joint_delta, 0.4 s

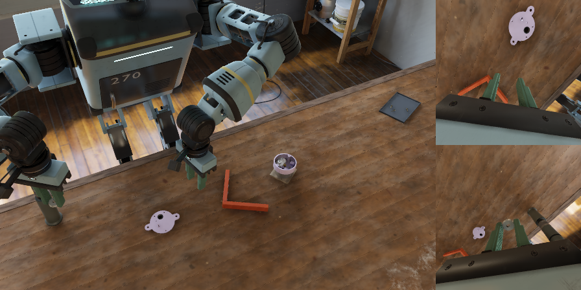R joints 114 60 -68 106 93 -108 -95, 482 -336 982, -1 1 -100, -62 -78 0, 24. L joints 136 12 -114 95 -74 68 1, 486 14 871, -1 -3 -100, -97 -26 1, 36. Torso joints 371. Base. Camera 1137 -245 1727, -62 31 -72, 44 90 1

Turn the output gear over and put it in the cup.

R500500500501500500502476 L500501500502500499501500 B500559501
